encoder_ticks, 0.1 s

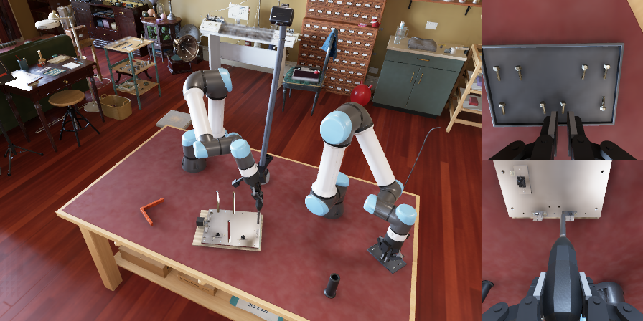R joints 42 12 98 119 72 -67, 359 128 226, -11 32 -94, -94 -34 -1, 32. L joints -74 1 141 140 90 -109, 286 720 40, 0 0 -100, 58 82 0, 10. Camera 1371 488 1252, -72 -33 -61, -42 91 2
2522,2189,3168,3397,2862,1287,32,1211,2056,3647,3646,3071,810,10

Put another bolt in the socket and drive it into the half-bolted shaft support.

2522,2189,3171,3401,2862,1287,22,1211,2056,3647,3646,3071,810,10
